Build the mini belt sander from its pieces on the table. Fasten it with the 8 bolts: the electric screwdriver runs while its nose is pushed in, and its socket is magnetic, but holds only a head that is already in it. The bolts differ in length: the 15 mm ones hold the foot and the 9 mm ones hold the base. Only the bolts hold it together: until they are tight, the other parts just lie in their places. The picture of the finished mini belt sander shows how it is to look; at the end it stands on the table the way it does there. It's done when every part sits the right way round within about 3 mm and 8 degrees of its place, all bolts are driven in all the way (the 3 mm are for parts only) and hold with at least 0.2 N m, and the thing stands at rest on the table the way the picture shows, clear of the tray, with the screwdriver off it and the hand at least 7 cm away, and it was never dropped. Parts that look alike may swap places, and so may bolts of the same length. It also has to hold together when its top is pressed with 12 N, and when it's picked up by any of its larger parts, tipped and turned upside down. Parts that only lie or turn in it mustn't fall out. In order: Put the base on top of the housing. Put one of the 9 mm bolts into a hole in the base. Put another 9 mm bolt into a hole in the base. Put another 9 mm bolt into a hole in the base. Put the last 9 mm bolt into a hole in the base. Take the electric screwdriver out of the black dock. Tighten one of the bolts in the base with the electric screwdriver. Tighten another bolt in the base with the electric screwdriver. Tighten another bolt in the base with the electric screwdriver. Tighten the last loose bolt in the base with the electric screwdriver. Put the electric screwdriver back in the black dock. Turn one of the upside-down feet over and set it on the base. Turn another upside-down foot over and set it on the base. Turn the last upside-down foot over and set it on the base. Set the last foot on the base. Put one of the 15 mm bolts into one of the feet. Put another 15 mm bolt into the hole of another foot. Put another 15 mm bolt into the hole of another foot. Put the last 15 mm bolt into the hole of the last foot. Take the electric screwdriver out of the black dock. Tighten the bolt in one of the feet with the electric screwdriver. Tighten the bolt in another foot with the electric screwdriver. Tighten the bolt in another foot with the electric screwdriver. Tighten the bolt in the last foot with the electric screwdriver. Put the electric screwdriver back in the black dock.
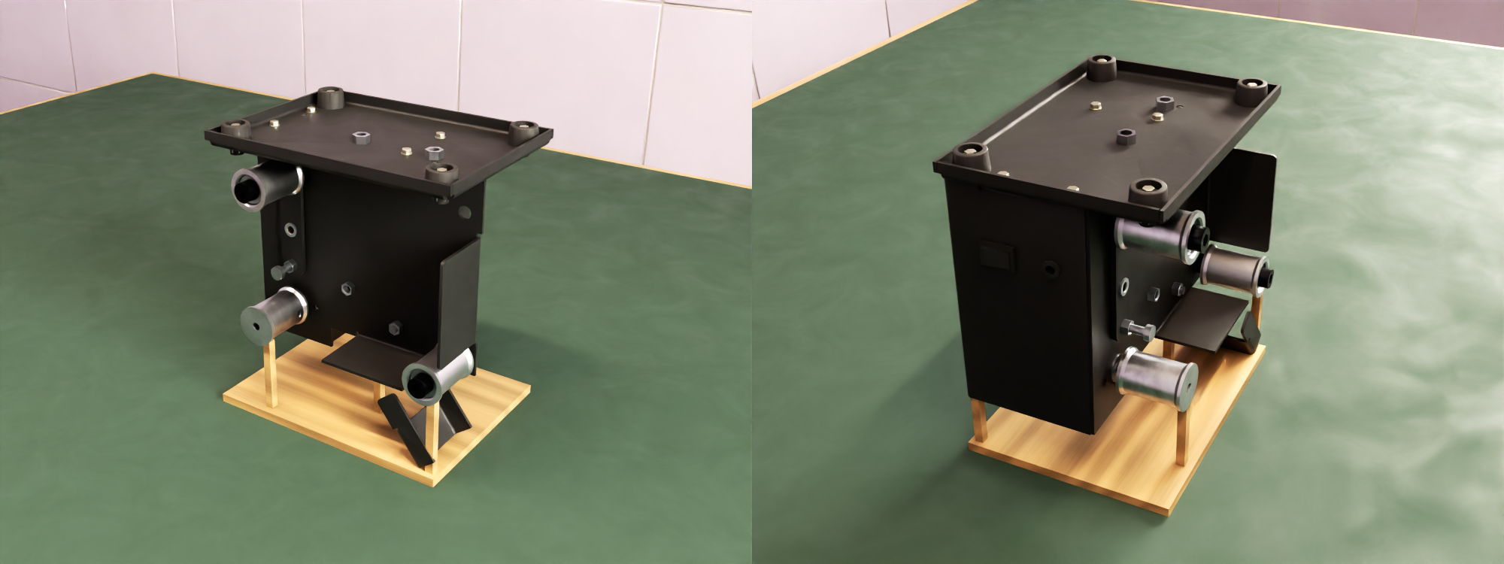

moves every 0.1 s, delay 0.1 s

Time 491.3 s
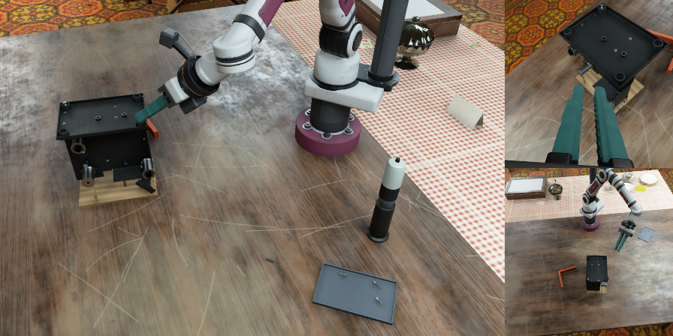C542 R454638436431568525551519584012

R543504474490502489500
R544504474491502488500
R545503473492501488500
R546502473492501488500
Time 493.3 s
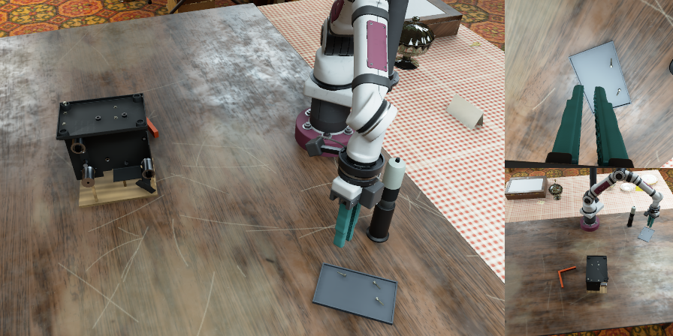C542 R545669385497600493570507571012

R530543492498503494500
R528542494498503494500
R522538495498503495500
R516532495498503496500
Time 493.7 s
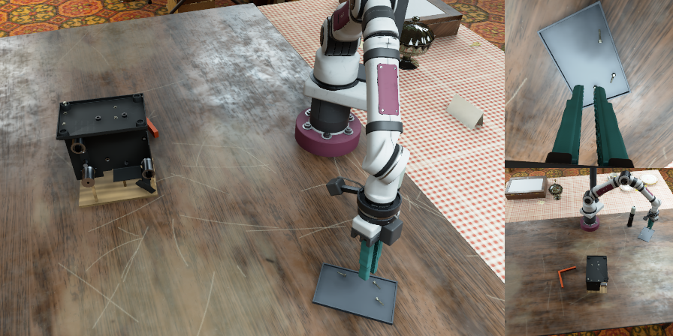C542 R558687382505599491573502568012

R509525497
R504518498
R501510499
hold
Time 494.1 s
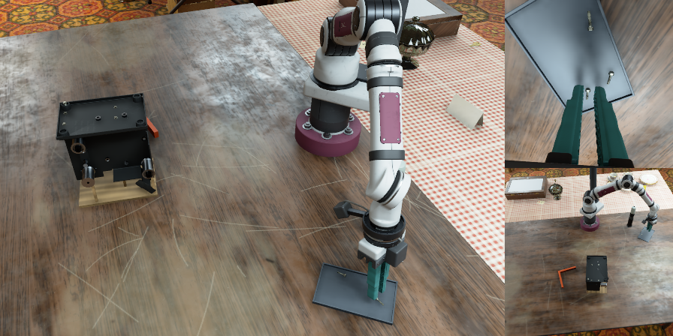C542 R562698380508599490575500566012

hold
hold
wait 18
R500502500
R500504500
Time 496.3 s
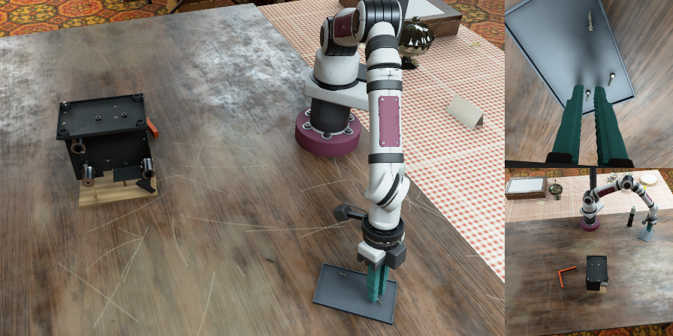C542 R562699380509599490575500566012

R499504500
R499503500
R499504501
R500504501
